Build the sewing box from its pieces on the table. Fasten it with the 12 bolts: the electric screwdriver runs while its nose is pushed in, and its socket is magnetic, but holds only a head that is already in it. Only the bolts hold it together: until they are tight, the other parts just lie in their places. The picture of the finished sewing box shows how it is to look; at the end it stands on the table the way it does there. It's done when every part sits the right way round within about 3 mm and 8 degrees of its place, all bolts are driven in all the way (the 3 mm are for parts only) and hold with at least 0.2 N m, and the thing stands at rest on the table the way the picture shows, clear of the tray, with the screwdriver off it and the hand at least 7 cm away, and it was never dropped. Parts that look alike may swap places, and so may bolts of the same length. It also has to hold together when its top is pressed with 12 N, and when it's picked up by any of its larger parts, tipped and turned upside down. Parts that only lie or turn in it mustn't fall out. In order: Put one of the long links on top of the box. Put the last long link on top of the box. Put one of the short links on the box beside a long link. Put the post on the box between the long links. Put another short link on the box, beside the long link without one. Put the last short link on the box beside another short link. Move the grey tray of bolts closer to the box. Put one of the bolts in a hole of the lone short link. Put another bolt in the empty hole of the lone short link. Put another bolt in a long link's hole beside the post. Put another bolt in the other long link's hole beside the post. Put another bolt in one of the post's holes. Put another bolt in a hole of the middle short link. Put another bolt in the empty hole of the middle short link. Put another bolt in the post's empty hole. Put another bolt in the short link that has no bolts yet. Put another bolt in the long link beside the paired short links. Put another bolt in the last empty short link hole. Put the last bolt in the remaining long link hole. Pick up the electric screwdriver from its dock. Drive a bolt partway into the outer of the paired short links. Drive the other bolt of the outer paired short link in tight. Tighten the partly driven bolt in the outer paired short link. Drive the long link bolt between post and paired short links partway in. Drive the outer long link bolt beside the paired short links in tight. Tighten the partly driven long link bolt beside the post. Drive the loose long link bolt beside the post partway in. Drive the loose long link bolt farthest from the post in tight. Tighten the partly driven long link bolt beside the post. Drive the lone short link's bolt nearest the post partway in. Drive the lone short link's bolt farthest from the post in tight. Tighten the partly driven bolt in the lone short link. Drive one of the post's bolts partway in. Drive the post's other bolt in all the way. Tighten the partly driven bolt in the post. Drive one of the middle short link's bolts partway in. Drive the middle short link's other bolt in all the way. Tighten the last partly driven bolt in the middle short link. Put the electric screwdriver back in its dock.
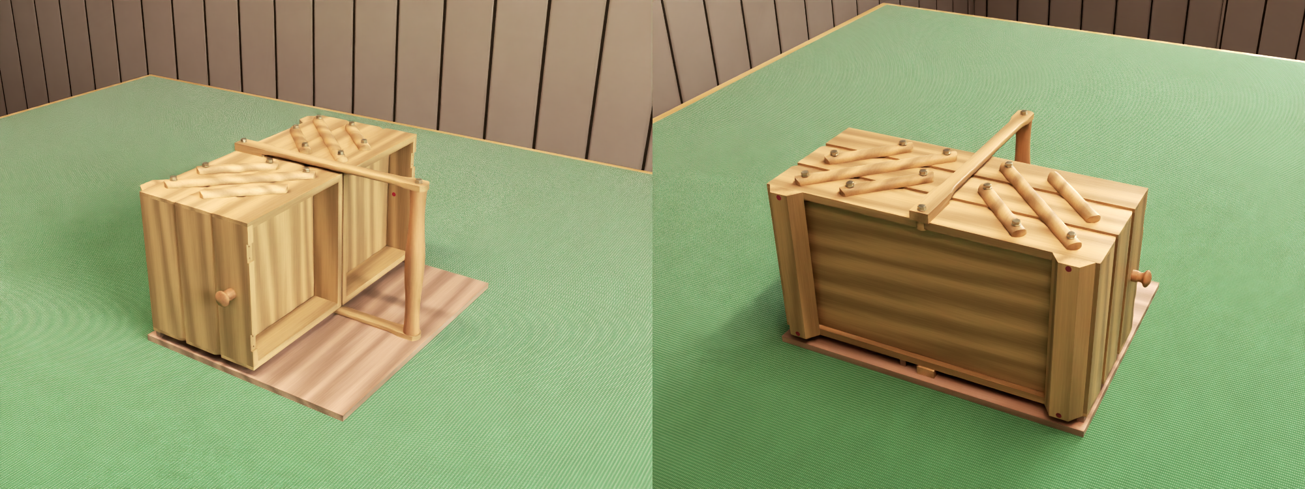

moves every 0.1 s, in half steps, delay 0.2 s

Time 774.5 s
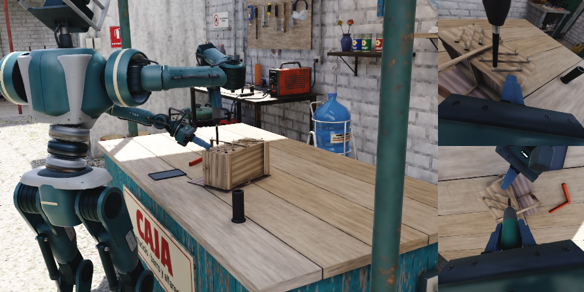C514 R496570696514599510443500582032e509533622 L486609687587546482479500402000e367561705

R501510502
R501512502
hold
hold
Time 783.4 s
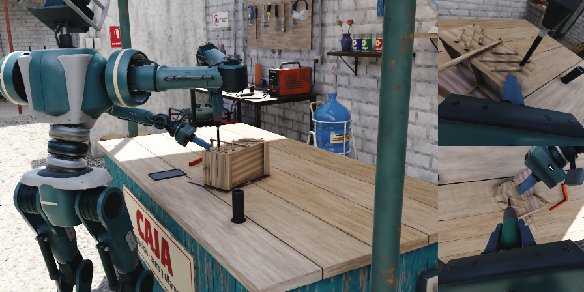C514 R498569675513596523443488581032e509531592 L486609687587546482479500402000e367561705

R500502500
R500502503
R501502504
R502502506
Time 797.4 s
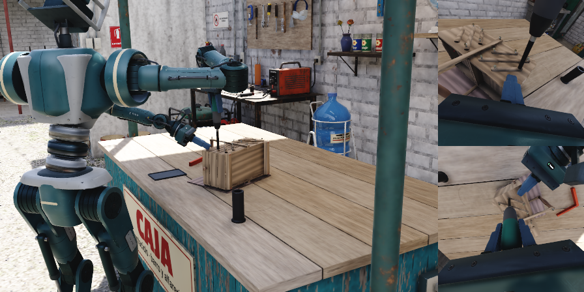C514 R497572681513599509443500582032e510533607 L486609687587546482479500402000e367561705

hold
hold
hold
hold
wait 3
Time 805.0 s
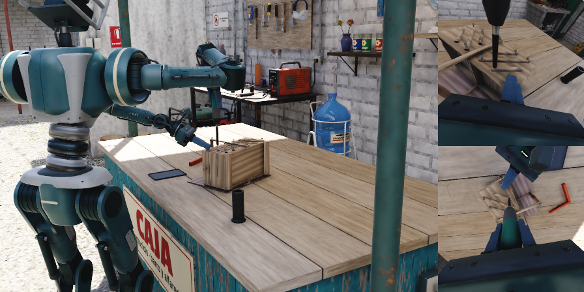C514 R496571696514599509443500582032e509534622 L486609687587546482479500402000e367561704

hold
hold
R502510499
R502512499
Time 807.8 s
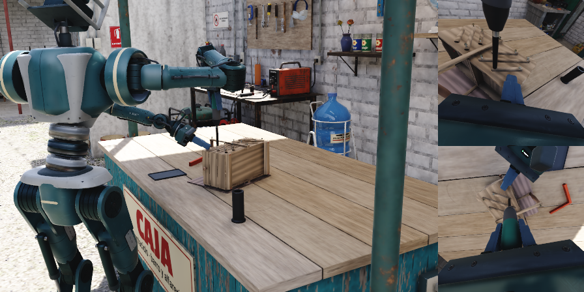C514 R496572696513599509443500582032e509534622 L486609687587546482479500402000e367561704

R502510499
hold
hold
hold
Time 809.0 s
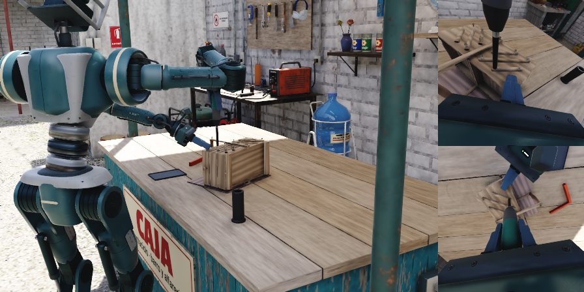C514 R496572696513599509443500582032e509534621 L486609687587546482479500402000e367561704

hold
hold
hold
hold
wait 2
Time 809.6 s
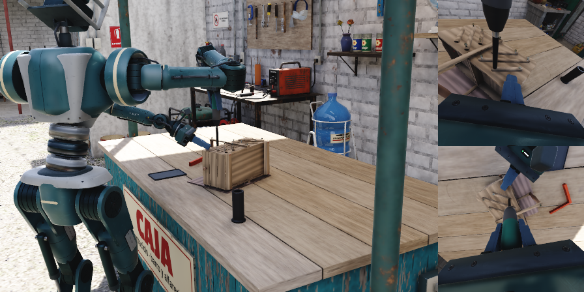C514 R496572696513599509443500582032e509534621 L486609687587546482479500402000e367561704

hold
R501506502
R503500503
R503498503
R501500502
R501506502
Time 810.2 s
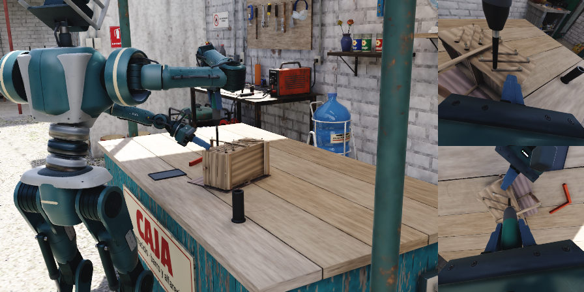C514 R496571696513599509443500582032e509534622 L486609687587546482479500402000e367561704

R502512499
R502514499
R500514500
R501514502
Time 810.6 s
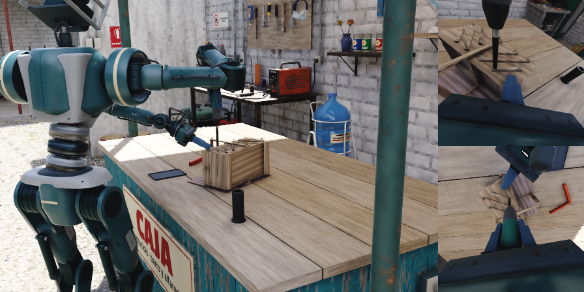C514 R496572696513599509443500582032e509534621 L486609687587546482479500402000e367561704

hold
hold
hold
hold
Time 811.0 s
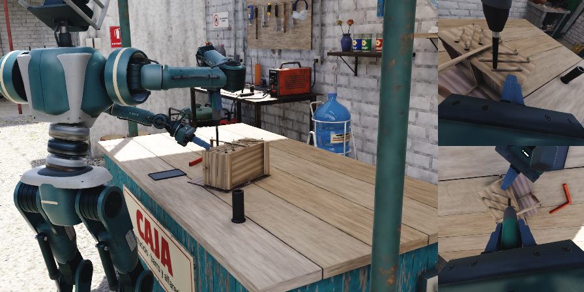C514 R496572696513599509443500582032e509534622 L486609687587546482479500402000e367561704

hold
hold
hold
hold
hold
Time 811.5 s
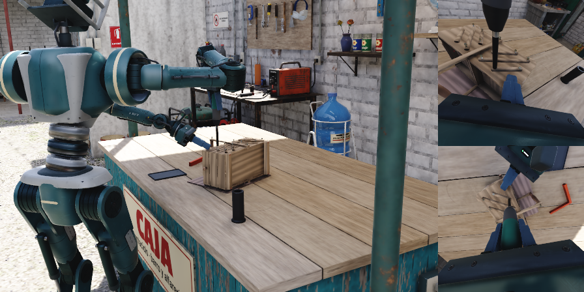C514 R496572696513599509443500582032e509534622 L486609687587546482479500402000e367561704

hold
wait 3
R501504502
R501476502
R503454503
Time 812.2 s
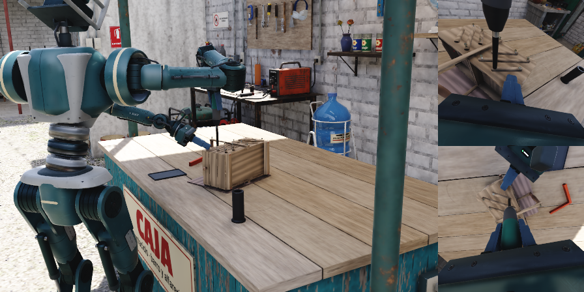C514 R496572696513599509443500582032e509534622 L486609687587546482479500402000e367561704

R507454505
R513472512
R531492529
R540502540
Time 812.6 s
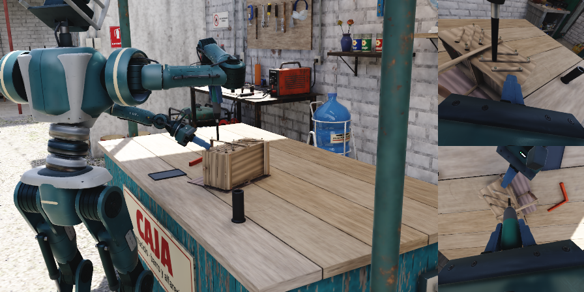C514 R498564697513599509443500582032e508532624 L486609687587546482479500402000e367561704

R533504535
R523500523
hold
R503498503
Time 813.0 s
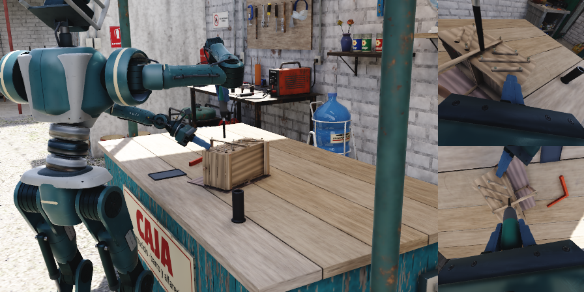C514 R504565704513599509443500582032e507532628 L486609687587546482479500402000e367561704

hold
hold
hold
hold
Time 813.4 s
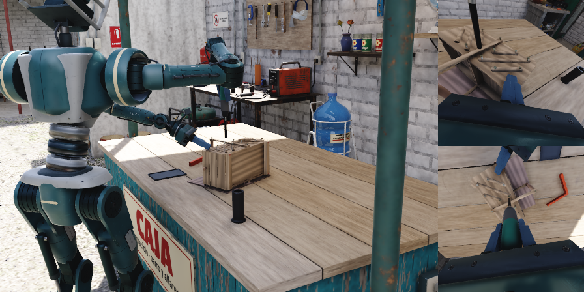C514 R505565704513599509443500582032e507532629 L486609687587546482479500402000e367561704

hold
hold
hold
hold
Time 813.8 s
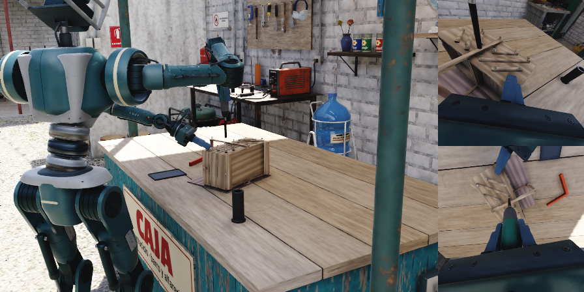C514 R505565704513599509443500582032e507532629 L486609687587546482479500402000e367561704

hold
hold
hold
hold
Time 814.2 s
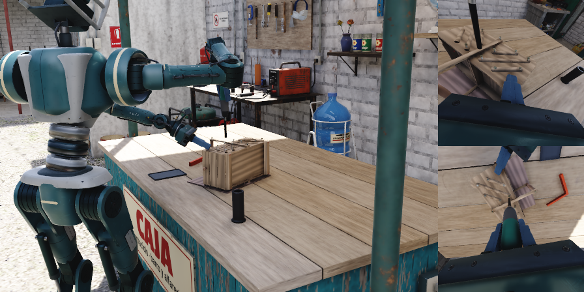C514 R505565704513599509443500582032e507532629 L486609687587546482479500402000e367561704

hold
hold
hold
hold
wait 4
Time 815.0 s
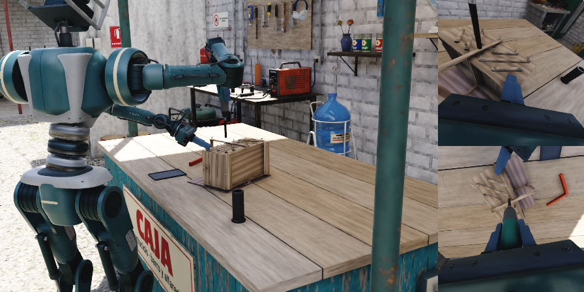C514 R505565704513599509443500582032e507532629 L486609687587546482479500402000e367561704

hold
hold
hold
hold
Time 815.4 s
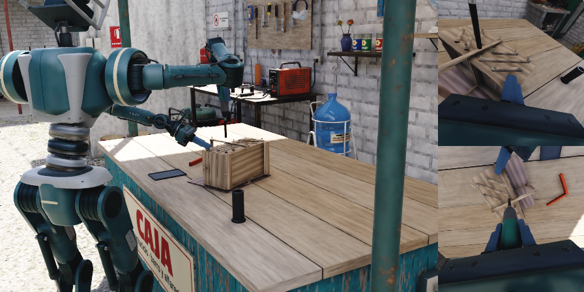C514 R505565704513599509443500582032e507532629 L486609687587546482479500402000e367561704

hold
hold
hold
hold
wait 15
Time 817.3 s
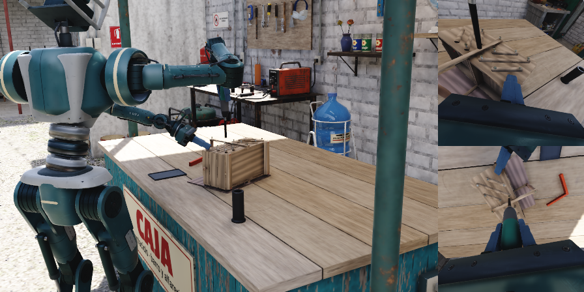C514 R505565704513599509443500582032e507532629 L486609687587546482479500402000e367561704

hold
hold
hold
hold
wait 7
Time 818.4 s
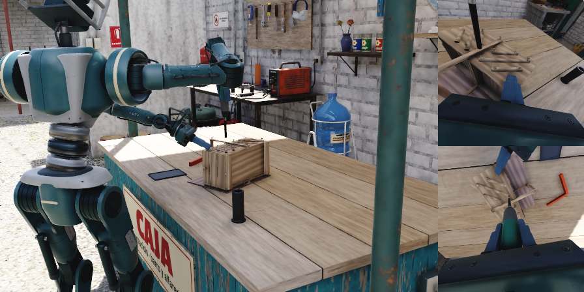C514 R505565704513599509443500582032e507532629 L486609687587546482479500402000e367561704

hold
hold
hold
hold
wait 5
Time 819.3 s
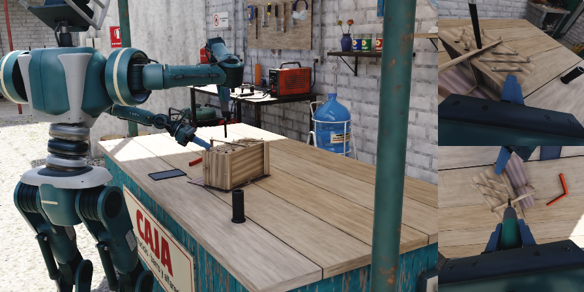C514 R505565704513599509443500582032e507532629 L486609687587546482479500402000e367561704

hold
hold
hold
hold
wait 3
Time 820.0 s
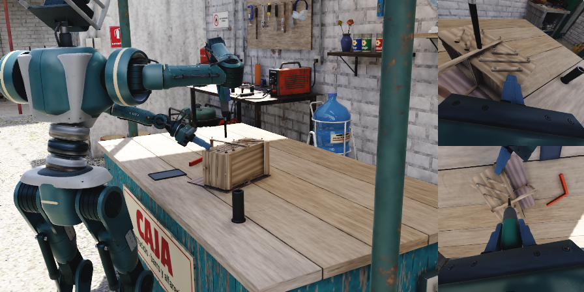C514 R505565704513599509443500582032e507532629 L486609687587546482479500402000e367561704

R497504508493500501500e495492518
R493514522483500499500
R491518529480500499500
R493516522483500499500
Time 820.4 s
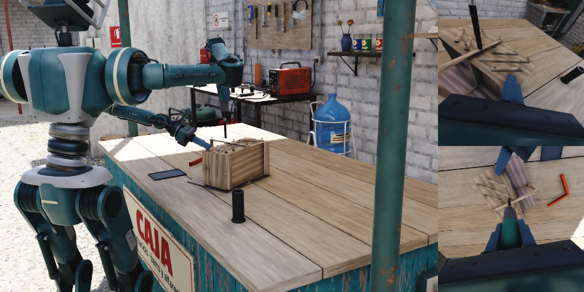C514 R504566706513599504443504582032e506531633 L486609687587546482479500402000e367561704

R498508513492500499500
R498506504
hold
R500502500
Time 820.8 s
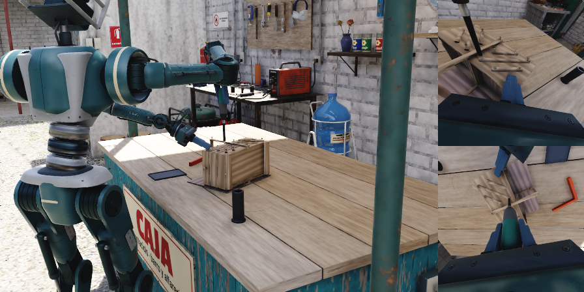C514 R503569710514599496443511581032e503531640 L486609687587546482479500402000e367561704

R502502499
R500500497
R500500494
R500500494
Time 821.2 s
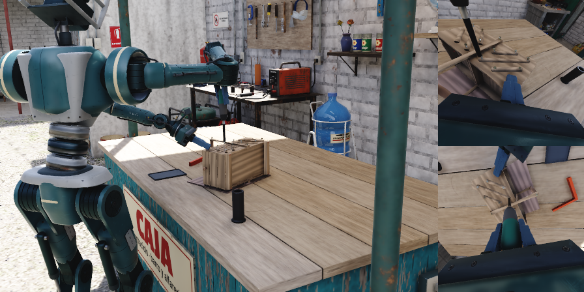C514 R503569710514599497443511581032e503532639 L486609687587546482479500402000e367561704

R502500496
R502500496
R500500494500500500500
R499500490503500500500
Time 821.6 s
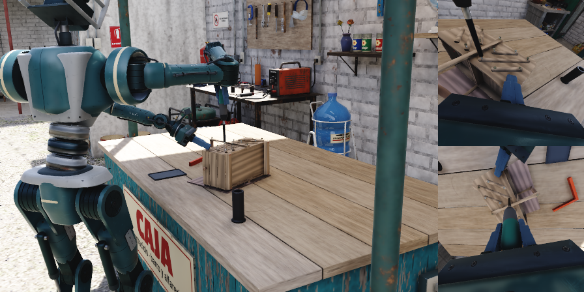C514 R503569709513599497443510581032e504532638 L486609687587546482479500402000e367561704

R499500487506500500500
R501500486506500500500
R501500489506500500500
R501502489507500502500
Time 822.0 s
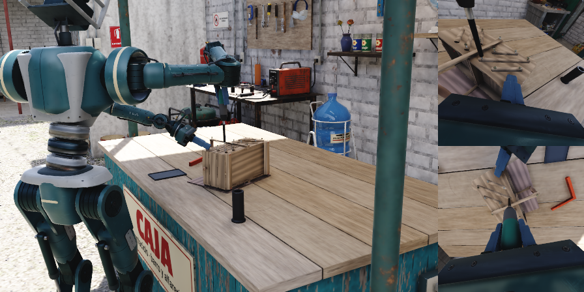C514 R503569707514599502443506582032e505532634 L486609687587546482479500402000e367561704

R501502489507500502500
R501502492507500502500
R500502494506500500500
R500502497
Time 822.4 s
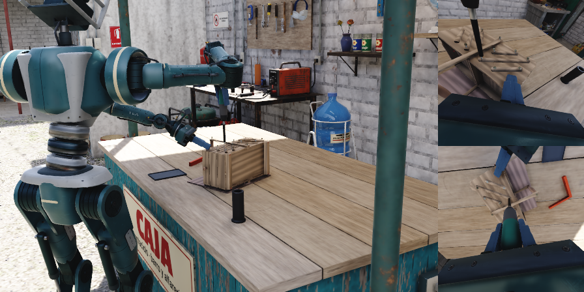C514 R503569704513599508443501582032e507533629 L486609687587546482479500402000e367561704

R502502499503500500500
hold
hold
hold
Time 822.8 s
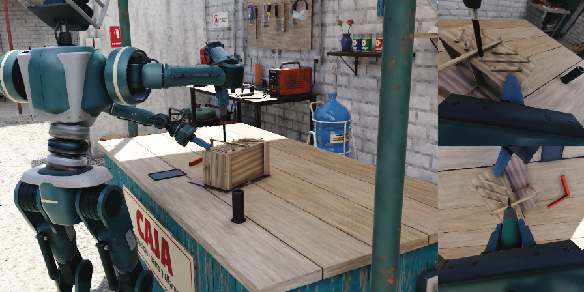C514 R503569704513599510443500582032e508533627 L486609687587546482479500402000e367561704

hold
hold
hold
hold
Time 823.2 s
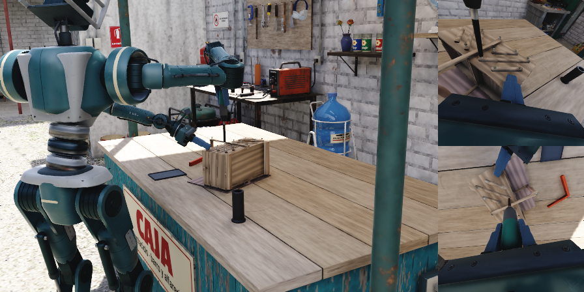C514 R503569704513599510443500582032e508533627 L486609687587546482479500402000e367561704

hold
hold
hold
R500502500500508500500
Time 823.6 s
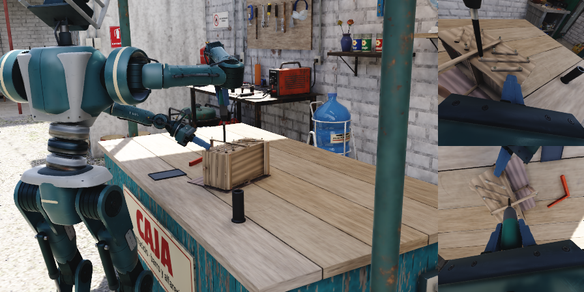C514 R503569704513599510443500582032e508533627 L486609687587546482479500402000e367561704

R499502498500520500500
R500502497500532500500
R500502497498538501500
R500500497498540501500
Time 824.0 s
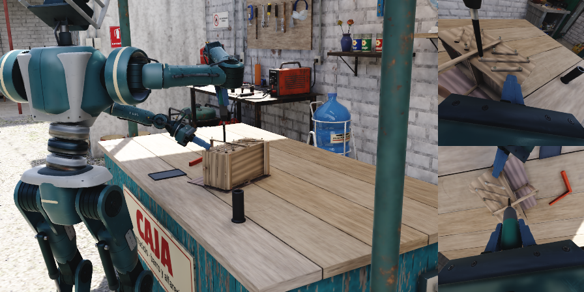C514 R503569703515599508454500589032e507533628 L486609687587546482479500402000e367561704

R500500497498540501500
R500500497498540501500
R500500497498540501500
R500500497498530501500
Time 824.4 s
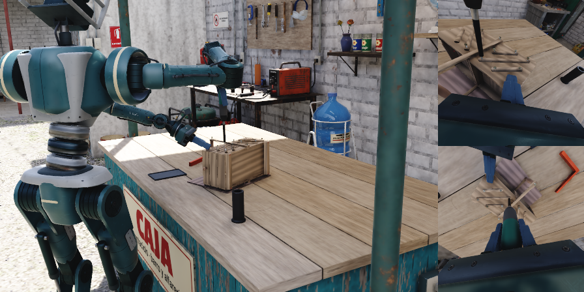C514 R503569703516599504481499598032e507533630 L486609687587546482479500402000e367561704

R500500497498516501500
R500500500498496501500
R500500500497476500500
R500500500497462500500
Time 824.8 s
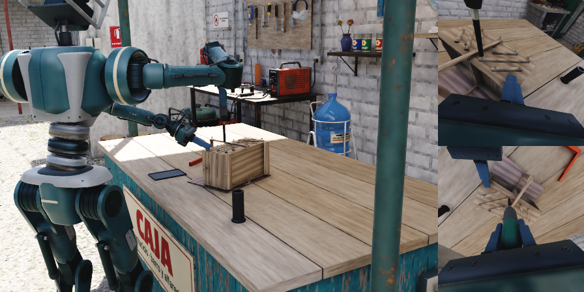C514 R503569702516599502494499600032e506533631 L486609687587546482479500402000e367561704

R500500500498460501500
R500502500498460501500
R498502501498460501500
R500502503497462500500
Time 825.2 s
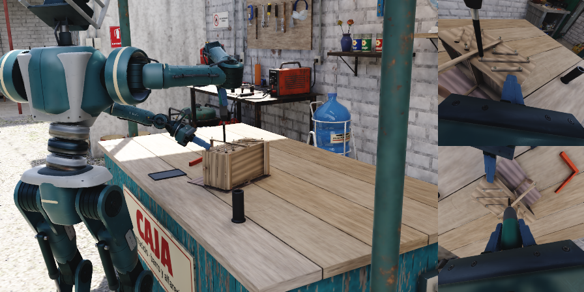C514 R503569703515599506467499594032e507533629 L486609687587546482479500402000e367561704

R500502503498464501500
R500502503500472500500
hold
hold
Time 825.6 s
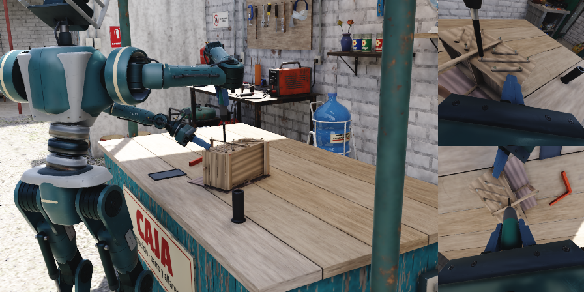C514 R503569704513599509444500583032e507533627 L486609687587546482479500402000e367561704

hold
hold
hold
hold
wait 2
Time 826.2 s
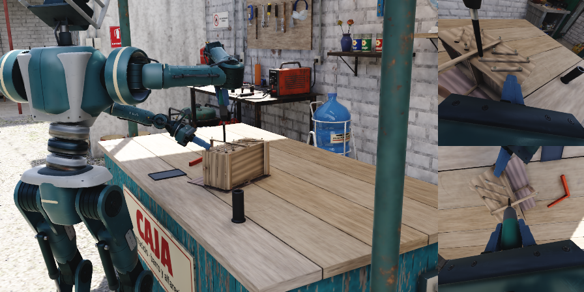C514 R503569704514599510443500582032e507533627 L486609687587546482479500402000e367561704

R500498500
R500492500
R501486502
R503480503
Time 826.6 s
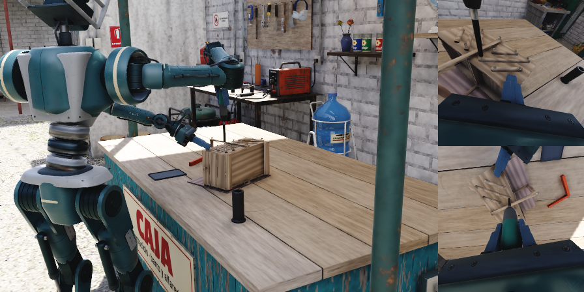C514 R503569704514599510443500582032e507533627 L486609687587546482479500402000e367561704

R505478503
R507482505
R504490502
hold
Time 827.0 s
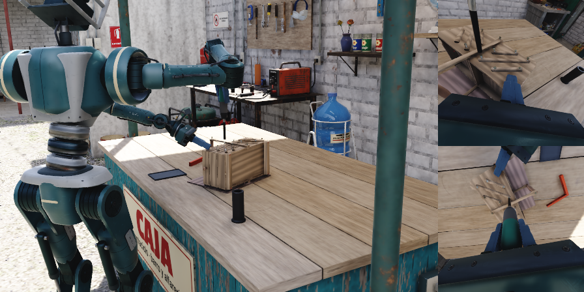C514 R504565704513599510443500582032e507532628 L486609687587546482479500402000e367561704

hold
hold
hold
hold
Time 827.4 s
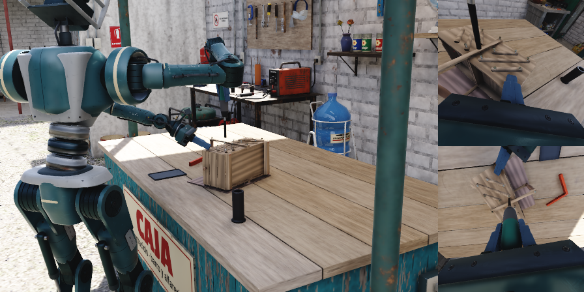C514 R504565704513599510443500582032e507532628 L486609687587546482479500402000e367561704

hold
hold
hold
hold
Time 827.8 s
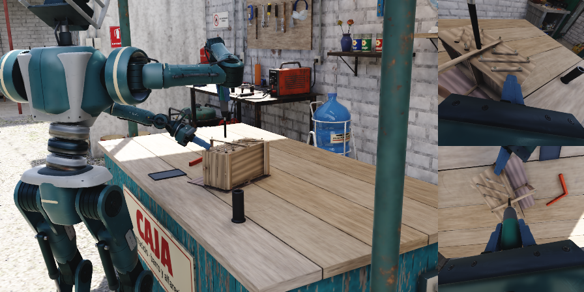C514 R504565704513599510443500582032e507532628 L486609687587546482479500402000e367561704

hold
hold
hold
hold
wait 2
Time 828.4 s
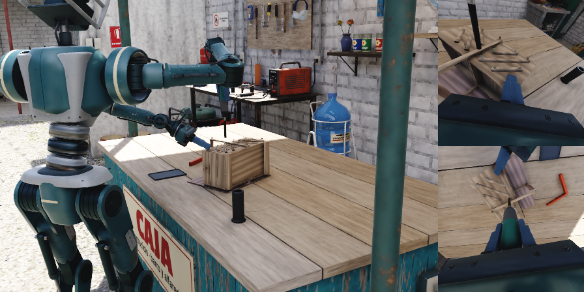C514 R504565704513599510443500582032e507532628 L486609687587546482479500402000e367561704

hold
hold
hold
hold
